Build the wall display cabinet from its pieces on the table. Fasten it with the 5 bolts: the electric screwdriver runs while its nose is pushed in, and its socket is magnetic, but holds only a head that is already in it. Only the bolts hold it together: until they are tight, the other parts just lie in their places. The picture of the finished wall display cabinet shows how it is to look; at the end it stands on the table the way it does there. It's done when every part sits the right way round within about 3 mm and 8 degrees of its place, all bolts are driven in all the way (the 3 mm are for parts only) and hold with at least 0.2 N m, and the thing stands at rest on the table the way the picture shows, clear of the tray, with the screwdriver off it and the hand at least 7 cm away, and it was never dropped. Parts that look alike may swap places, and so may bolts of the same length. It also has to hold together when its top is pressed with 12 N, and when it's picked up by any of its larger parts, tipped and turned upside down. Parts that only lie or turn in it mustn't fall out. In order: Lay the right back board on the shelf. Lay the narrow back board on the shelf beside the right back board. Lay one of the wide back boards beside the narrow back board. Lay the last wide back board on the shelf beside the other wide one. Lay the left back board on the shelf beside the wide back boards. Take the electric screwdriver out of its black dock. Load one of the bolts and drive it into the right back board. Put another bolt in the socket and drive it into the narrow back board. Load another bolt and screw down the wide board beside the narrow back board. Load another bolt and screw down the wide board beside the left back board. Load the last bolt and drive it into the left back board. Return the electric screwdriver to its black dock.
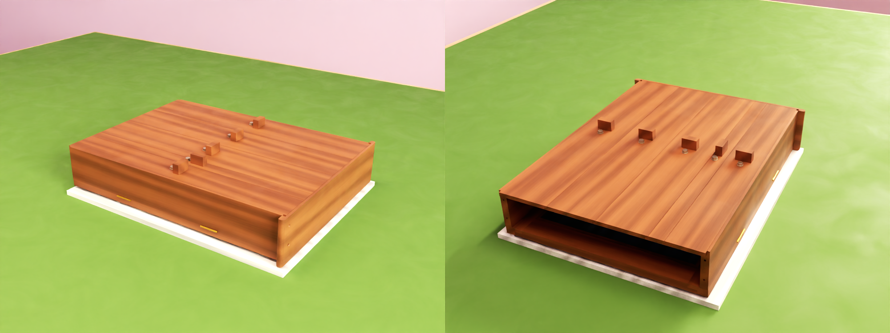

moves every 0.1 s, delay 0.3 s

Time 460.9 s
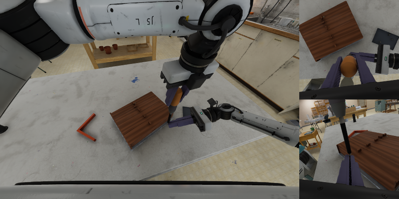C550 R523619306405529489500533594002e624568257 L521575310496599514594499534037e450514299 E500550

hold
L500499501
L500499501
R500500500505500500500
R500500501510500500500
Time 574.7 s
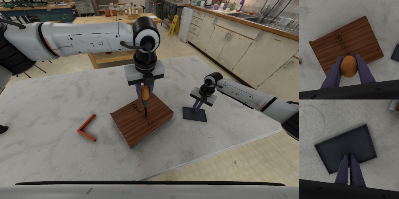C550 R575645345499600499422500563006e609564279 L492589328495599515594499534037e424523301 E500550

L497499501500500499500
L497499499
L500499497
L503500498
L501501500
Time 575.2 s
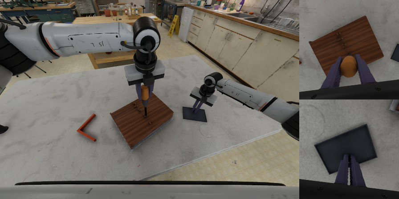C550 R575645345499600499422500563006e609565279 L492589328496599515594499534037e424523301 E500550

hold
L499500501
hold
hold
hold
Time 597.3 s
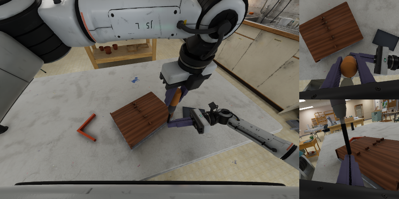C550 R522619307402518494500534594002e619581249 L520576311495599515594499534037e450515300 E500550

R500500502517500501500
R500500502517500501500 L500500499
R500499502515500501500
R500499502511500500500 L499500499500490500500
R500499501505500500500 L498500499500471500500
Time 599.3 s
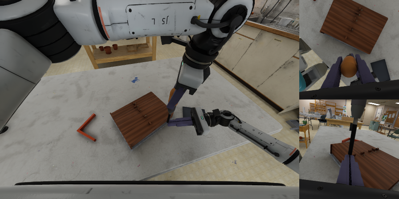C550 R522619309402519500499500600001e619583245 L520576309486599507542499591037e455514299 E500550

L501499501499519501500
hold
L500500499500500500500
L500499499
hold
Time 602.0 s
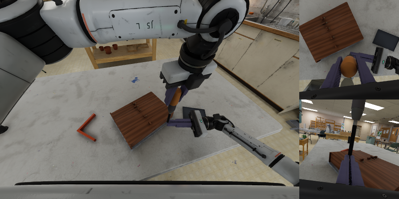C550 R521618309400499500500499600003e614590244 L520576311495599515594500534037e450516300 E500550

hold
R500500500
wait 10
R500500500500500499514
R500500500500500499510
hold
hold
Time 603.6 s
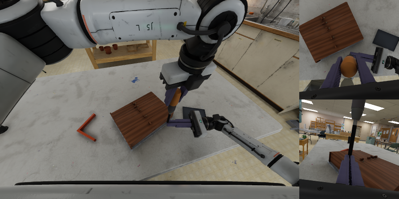C550 R521619309400498500500499600003e613590244 L520577311495599515594500534037e450516300 E500550

hold
hold
hold
R501501500
R504501500500500500508
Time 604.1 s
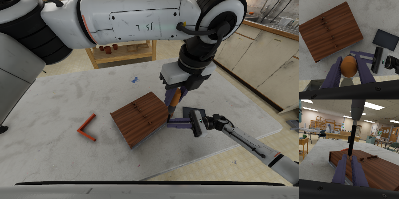C550 R521619309400499500500499600012e613590244 L520577311495599515594499534037e450516300 E500550

R510498500501500498500
R517495500503500494515
R524491501506499488500 L500498499
R530487501509499483517 L500497499
R533483502511498477500 L498497500
R535479503513496473508 L496498501
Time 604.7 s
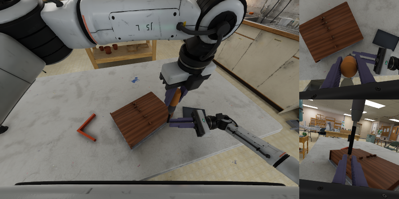C550 R526618309400503500500497600017e616587243 L520577311495599515594499534037e450516300 E500550

R537477504514493470500 L493499503
R540476504514491468507 L489501505
R540476504513490468500 L486503506
R539476503511489469507 L483505507
R540476502509488469500 L480507508
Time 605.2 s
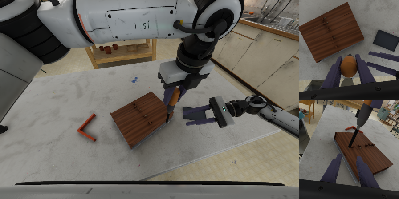C550 R544608310411546499487478597042e631564242 L519576311495599515594499534037e448516300 E500550

R541475502508487470504 L477510509
R540475502506486470500 L478510509
R540475502505486471500 L481508508
R535478502503487474500e492487525 L485506506
R528481501501489478500e494482520 L487506505
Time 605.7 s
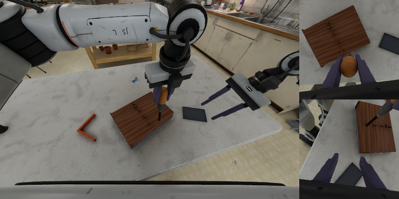C550 R567594312453588499453476585060e633552248 L509580315495599515594499534037e438518301 E500550

R519486501500492485500 L491504503
R512491501499495490500e497491509 L495502502
R506496500499497495500
L499499500
R500500499
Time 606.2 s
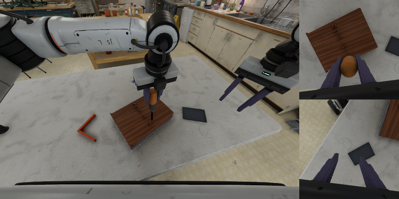C550 R584583314495600500431496572060e629546259 L501585319495599515594499534037e431521302 E500550

hold
R500500500
hold
hold
hold
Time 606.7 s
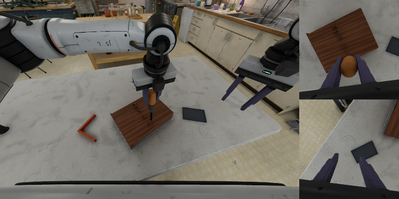C550 R585583314499600499429500570060e629545261 L500586319495599515594499534037e430522302 E500550

hold
hold
hold
hold
hold
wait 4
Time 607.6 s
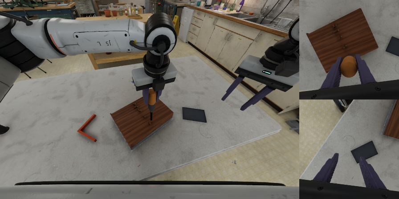C550 R585583314499600499429500570060e629545261 L500586319495599515594499534037e430522302 E500550

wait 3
L501501498
L502505496
L502506496
L501506498
L500505500
L500504500
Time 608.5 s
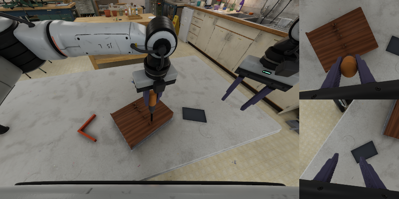C550 R585583314499600499429500570060e629545261 L501587318495599515594499534037e430522302 E500550

L499502501
L498500501
L499499499
L500499496
L502499497
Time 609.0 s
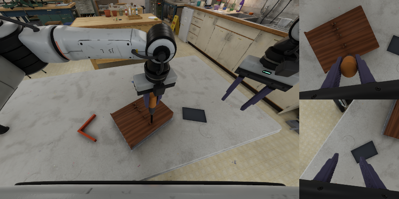C550 R585583314499600499429500570060e629545261 L500590318495599515594499534037e430524302 E500550

L503499501
L501500502
L497500501
L497500499
L500500497
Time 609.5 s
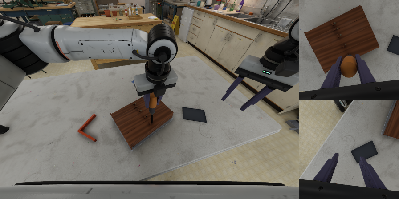C550 R585583314499600499429500570060e629545261 L501590318495599515594500534037e431524302 E500550

L502499498
L503499502
L500499503
L496499500
L497499498
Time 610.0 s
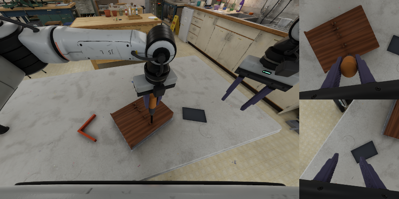C550 R585583314499600499429500570060e629545261 L501590317495599515594499534037e430524302 E500550

L501499497
L503500498
L501501500
L499500501
hold
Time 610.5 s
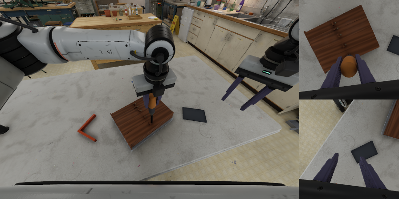C550 R585583314499600499429500570060e629545261 L500590317495599515594499535037e430524302 E500550

hold
hold
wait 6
L500501500
L500503500
L500504500
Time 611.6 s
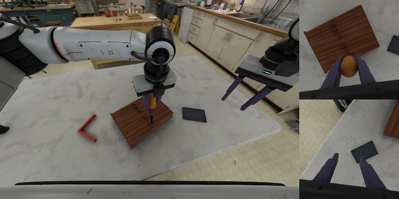C550 R585583314499600499429500570060e629545261 L500591318495599515594499534037e430524302 E500550

L500504499
L500505499
hold
L499504500
hold
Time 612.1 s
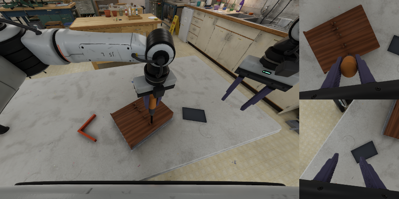C550 R585583314499600499429500570060e629545261 L500592318495599515594499535037e430525302 E500550

hold
hold
hold
L500504500
L500505500
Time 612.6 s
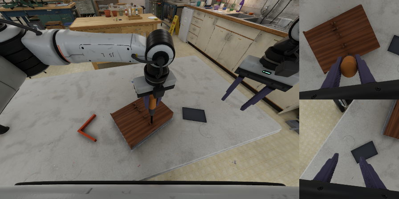C550 R585583314499600499429500570060e629545261 L500592318495599515594499535037e430525302 E500550

hold
hold
L499505500
hold
hold
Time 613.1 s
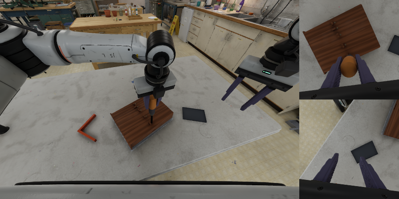C550 R585583314499600499429500570060e629545261 L501592318495599515594499535037e430525302 E500550

L499505500
hold
hold
L500505500
hold
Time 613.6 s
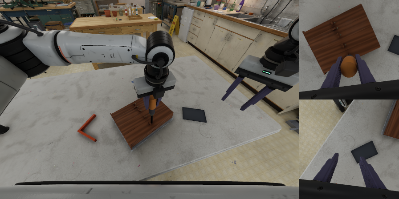C550 R585583314499600499429500570060e629545261 L500593318495599515594499535037e430526302 E500550

hold
L499506500
hold
hold
hold
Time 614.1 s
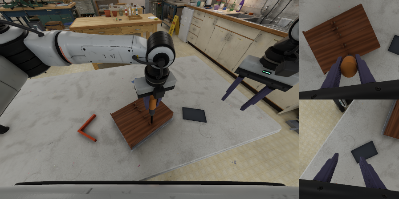C550 R585583314499600499429500570060e629545261 L501593318495599515594499535037e430526302 E500550

hold
hold
hold
hold
hold
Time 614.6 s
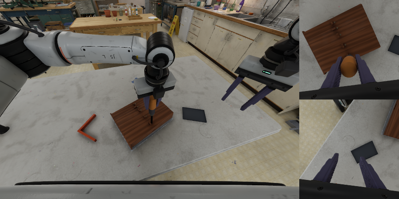C550 R585583314499600499429500570060e629545261 L500593318495599515594499535037e430526303 E500550

hold
hold
L499505500
hold
hold
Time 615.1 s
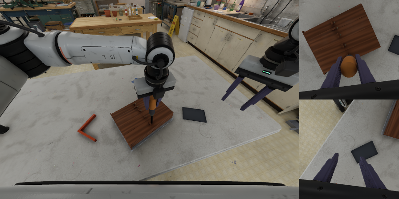C550 R585583314499600499429500570060e629545261 L500593318495599515594499535037e430526303 E500550

L500505500
hold
hold
hold
hold
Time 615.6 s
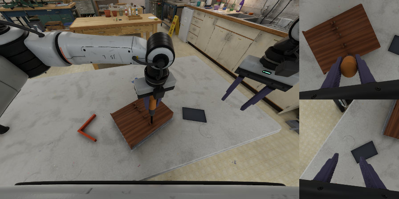C550 R585583314499600499429500570060e629545261 L501593318495599515594499535037e430526303 E500550

hold
hold
hold
hold
hold
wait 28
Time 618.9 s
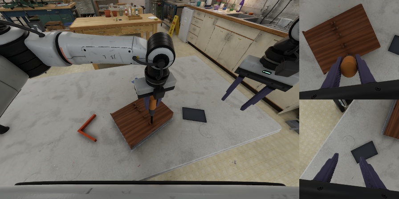C550 R585583314499600499429500570060e629545261 L501593318495599515594499535037e430526303 E500550

hold
hold
hold
hold
hold
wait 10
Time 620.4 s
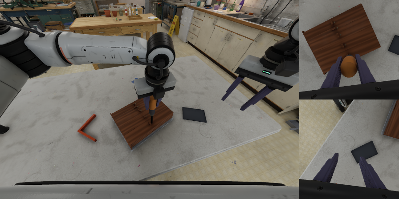C550 R585583314499600499429500570060e629545261 L501593318495599515594499534037e430526303 E500550

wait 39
L499504500
L499502500
L499500500
L499497500
L499493500
L496488500
L492482501
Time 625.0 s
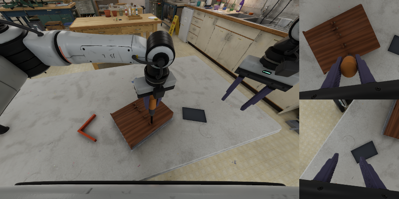C550 R585583314499600499429500570060e629545261 L500593318495599515594499535037e430526302 E500550

L486479502
L477476505
L470474507
L465474507
L463474507
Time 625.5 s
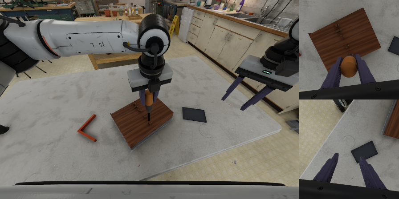C550 R585583314499600499429500570060e629545261 L495585318495599515594499534037e426522301 E500550

L464474507
L467476506
L471480506
L478485505
L486490503e490494493
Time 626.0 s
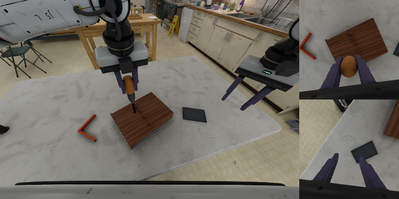C550 R585583314499600499429500570060e629545261 L477571322496599515594499534037e410517295 E500550

L492494502
hold
hold
hold
hold
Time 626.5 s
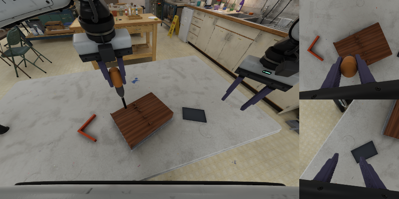C550 R585583314499600499429500570060e629545261 L468565324495599515594499534037e403515291 E500550

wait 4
B498500501
R498500501 L498499499 B492500507
R494500504500499500500 L494499497500499500500 B482500515
R490499506500497500500 L489498495501497500500 B471499523
R487498508501496499500 L486498494501496500500 B461499531
R487499508501497500500 L486498494500497500500 B453499538
R487500508500497500500 L487498494500497500500 B446498543
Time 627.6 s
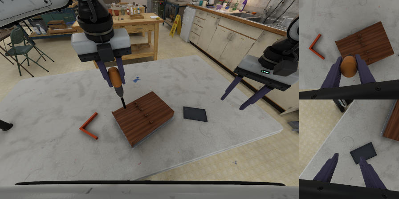C550 R584583315499600498428500570060e628546261 L466565324495599514594500535037e401515290 E500550

R489499507500497500500 L488498495500497500500 B441497547
R491499505501497500500 L491498496500498500500 B436497551
R493500504 L492499497500498501500 B434497554
R494500503501499500500 L494499497 B433497555
R497500503500499500500 L497499499500499500500 B433496554
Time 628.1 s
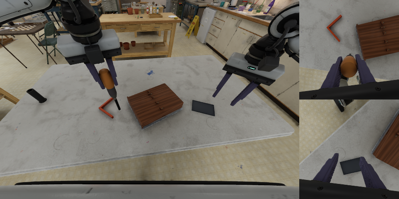C550 R578583320499600498424501565060e623547269 L460565321495599515591499541037e396516287 E500550

R500500501 Le498497498 B435496552
R503500499 L503499500 B439497549
R504501497500501500500 L505499501500501500500 B445498545
R506501497500502500500 L506499503 B452498539
R509500496500502500500 L509499504500502500500 B459499533
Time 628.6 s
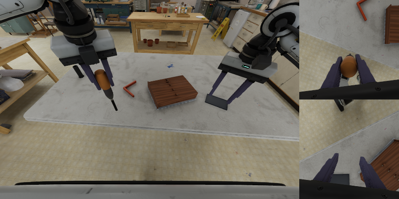C550 R575583321500600498422501563060e622547272 L457565321494599515590499543037e394516286 E500550

R511501494500503500500 L512499504500503501500 B468499526
R511501492500503500500 L512500504500503501500 B477500519
R513501492500503501500 L513500505500503500500 B488500510
R513501492500503501500 L514500505499503499500 B499500505
R509500494500502500500 L510499505499503500500 B511500510
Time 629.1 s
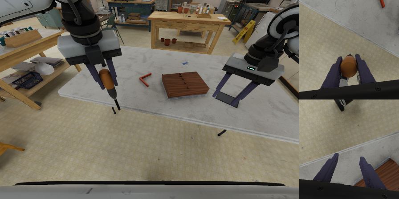C550 R579583319500600499425501566060e624547269 L461565322494599515592499540037e397516288 E500550

R501501501499500500500 L501500502500500500500 B522501523
R490501509499498500500 L489500499500497499500 B534501536
R483500514499496499500 L482500496500496499500 B544502546
R483500515500495499500 L482500495499495500500 B553503555
R485500513500495500500 L485500495499495500500 B559503561
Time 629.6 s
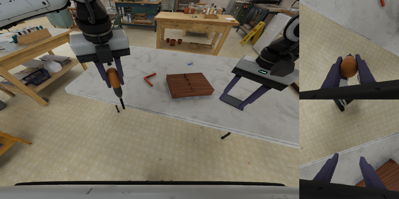C550 R583583316499600500427499568060e627546263 L465565324494599515593500536037e400515290 E500550

R488500510500496500500 L488499495500496500500 B563503565
R491500507 L491499496 B564504567
R494500504500499500500 L494499497500499501500 B562504566
L497499499 B559504562
R502499497 L502498500500501500500 B553503556
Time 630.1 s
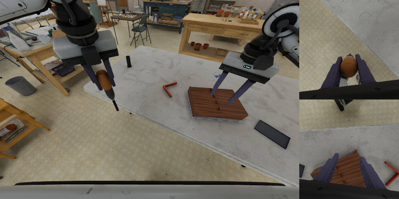C550 R576583322499600499422500562060e621547272 L458566320494599515590499544037e394516286 E500550

R507499494501502500500 L507498502500502500500 B546502548
R511500491501503500500 L511499503500503500500 B536502538
R514500488501504500500 L514499504500504500500 B524501526
R516499485500505500500 L517498504501505500500 B512500513
R519499483500505500500 L520497504501505500500e515495508 B504500500
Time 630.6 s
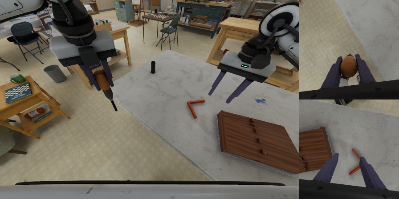C550 R575583322500600498422501563060e622547272 L457566320494599514590500543037e394516285 E500550

R521499482501506501500 L523497505501505500500 B504500488
R520500483501506501500 L522498506500506500500 B509500476
R519501484499505500500 L522500506500506500500 B515499465
R518501485499505500500 L521500506500505500500 B519499455
R516500485500505500500 L519499504500505500500 B523499445
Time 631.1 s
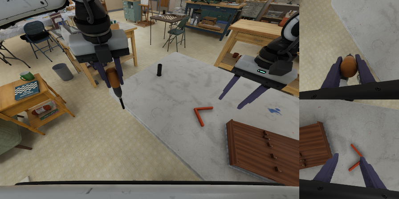C550 R585583315499600499428500569060e628546262 L467565324495599515594499535037e402515291 E500550

R514500485500505500500 L517499503500504500500 B526499437
R512500487499504500500 L515499503501504500500 B528498431
R510500489499503500500 L513499503501504500500 B530498427
R508500491500502500500 L510499502 B531498424
R505500493500502500500 L507499501500502499500 B532498423
